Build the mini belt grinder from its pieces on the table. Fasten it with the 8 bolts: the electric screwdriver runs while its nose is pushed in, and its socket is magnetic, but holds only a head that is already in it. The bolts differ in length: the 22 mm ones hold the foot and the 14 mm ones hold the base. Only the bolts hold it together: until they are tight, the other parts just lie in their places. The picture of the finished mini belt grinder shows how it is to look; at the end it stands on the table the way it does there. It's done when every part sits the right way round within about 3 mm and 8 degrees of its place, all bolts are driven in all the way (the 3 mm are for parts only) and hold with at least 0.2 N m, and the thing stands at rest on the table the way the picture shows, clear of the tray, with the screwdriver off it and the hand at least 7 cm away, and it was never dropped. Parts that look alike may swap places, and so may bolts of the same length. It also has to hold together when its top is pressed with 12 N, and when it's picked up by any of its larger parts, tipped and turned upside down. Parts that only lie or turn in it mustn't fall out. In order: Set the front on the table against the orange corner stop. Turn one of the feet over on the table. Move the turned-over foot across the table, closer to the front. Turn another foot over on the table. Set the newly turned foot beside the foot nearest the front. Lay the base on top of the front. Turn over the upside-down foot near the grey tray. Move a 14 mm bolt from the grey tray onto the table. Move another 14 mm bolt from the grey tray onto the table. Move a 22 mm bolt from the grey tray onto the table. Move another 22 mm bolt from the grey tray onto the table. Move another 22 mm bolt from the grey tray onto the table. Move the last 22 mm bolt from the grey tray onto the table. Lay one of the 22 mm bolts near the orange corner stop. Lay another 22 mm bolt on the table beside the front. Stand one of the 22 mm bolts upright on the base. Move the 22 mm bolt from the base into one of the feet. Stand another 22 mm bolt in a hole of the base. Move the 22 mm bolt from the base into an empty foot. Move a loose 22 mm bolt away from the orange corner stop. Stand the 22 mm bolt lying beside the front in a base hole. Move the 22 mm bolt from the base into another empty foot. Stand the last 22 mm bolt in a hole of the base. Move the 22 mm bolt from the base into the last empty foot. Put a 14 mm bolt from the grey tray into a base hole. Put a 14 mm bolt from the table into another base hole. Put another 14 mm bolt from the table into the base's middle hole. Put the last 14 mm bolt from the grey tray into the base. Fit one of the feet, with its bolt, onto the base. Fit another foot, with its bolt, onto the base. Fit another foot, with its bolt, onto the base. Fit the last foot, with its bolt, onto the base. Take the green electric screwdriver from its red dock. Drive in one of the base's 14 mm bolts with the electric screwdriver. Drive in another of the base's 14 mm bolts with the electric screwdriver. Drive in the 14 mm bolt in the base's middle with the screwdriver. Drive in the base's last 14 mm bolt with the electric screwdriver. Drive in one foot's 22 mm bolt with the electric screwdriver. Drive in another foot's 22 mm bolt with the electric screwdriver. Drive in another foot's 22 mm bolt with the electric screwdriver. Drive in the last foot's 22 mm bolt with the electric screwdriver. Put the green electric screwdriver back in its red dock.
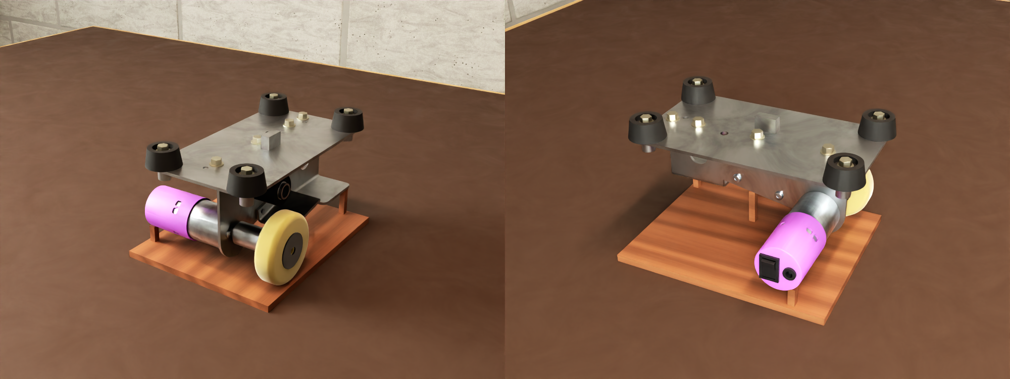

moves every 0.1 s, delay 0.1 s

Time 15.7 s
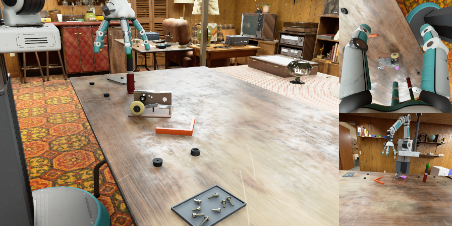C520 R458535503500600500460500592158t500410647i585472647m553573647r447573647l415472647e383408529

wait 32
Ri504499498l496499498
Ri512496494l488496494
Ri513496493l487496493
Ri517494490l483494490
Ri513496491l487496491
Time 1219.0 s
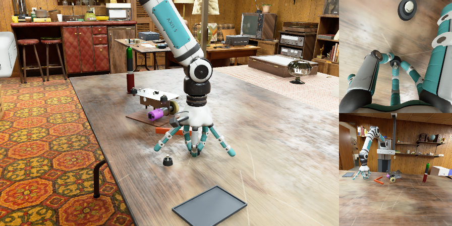C520 R520607456500600500511500599025t500481647i613463629m512517647r487518647l389464631e457464444

Rt500503499m498499499r501498499
Rt500506496i497501503m497497497r503495497l500500499
Rt500507497i494502505l503501502
Rt500506497i494502505l504501503
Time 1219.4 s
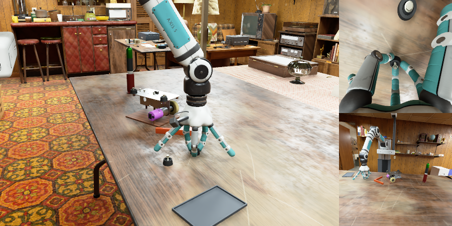C520 R519607456500600500511500599024t500481647i612463629m511516647r487517647l390464632e457464444

Ri494502505r503496498l502501502
Ri494502505l501500500
Ri494502505
Ri494502504
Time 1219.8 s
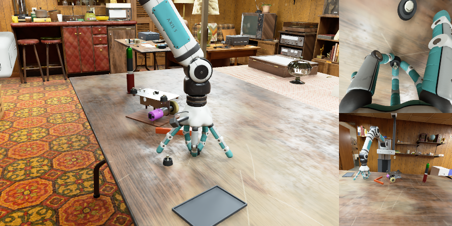C520 R520607456500600500511500599024t500482647i604466636m511516647r487517647l396466637e457464444

Rl504501503
Rl506502504
Ri498501501
Rl503501502
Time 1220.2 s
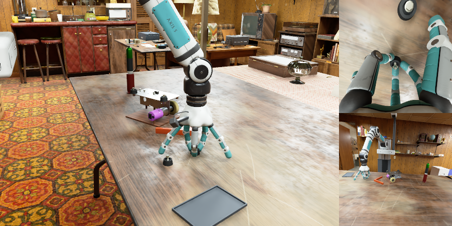C520 R520607456500600500511500599024t500482647i599468640m511516647r487517647l400467639e457464444

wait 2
R499497499m498496499
R499491499
R499482500l501500500
R498473504500499500500
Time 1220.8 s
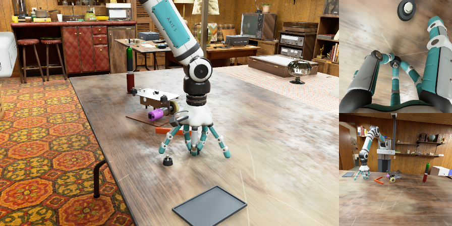C520 R519606456500600500511500599024t500482647i598468640m512516647r488517647l402468641e456463444

R495468511500498500500m497497498
R492467518500497500500
R489469523500496501500
R489469525500496501500
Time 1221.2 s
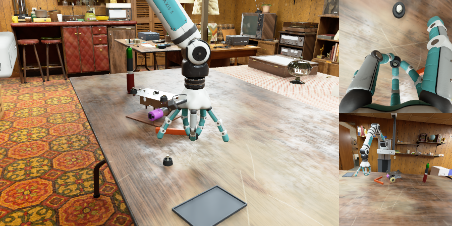C520 R518595459500600500509500600024t500482647i598468640m512516647r488517647l403468641e451454446

R489470526500496500500
R490471524500496500500m498496498
R489472523500496501500
R489471525501496501500
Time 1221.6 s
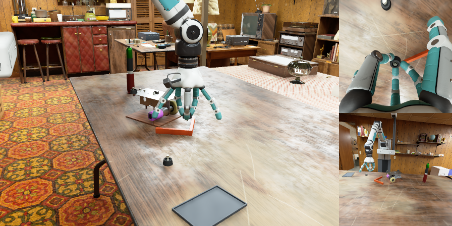C520 R513582470500600500503500600024t500482647i598468640m511516647r487517647l403468641e445445450

R487472526501496500500
R486475528500496500500
R485480529500496500500
R487485531500496500500
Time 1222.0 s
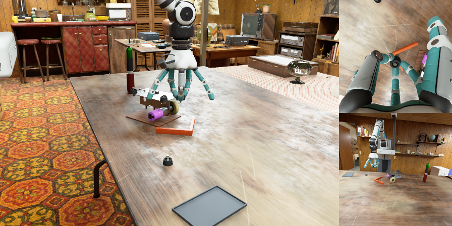C520 R508570481500600500497500600023t500482647i598468640m512516647r488517647l403468641e438438454

R487490532500496501500
R485496533500496501500m497497498
R484499534501496500500
R484500535501496500500
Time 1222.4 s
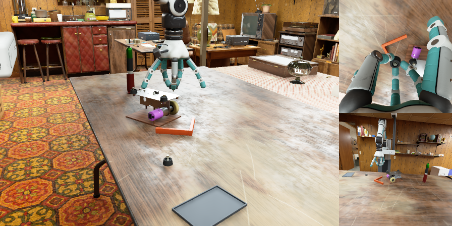C520 R501565496499600499490501600023t500482647i598468640m512516647r488517647l403468641e433436460

R485500535501496500500
R485500535500496500500
R484499536500496500500
R483499536501496500500
